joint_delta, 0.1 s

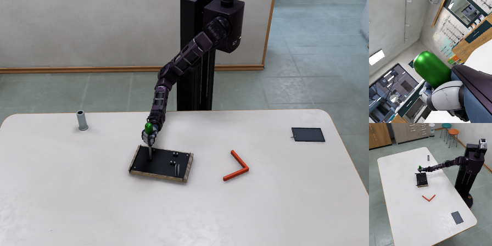R joints -40 24 63 77 53 18 80, 108 -716 199, 88 -47 8, -48 -87 14, 0, tips 29 54 86, 17 31 57, 5 30 57, -8 27 54, -18 26 51. Torso joints 687. Base. Camera 819 -1646 1328, -39 64 -66, 85 53 1

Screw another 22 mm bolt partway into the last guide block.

R501501494492500510506500t499501498i501508487m499510493r498510493l500508488 B500500500
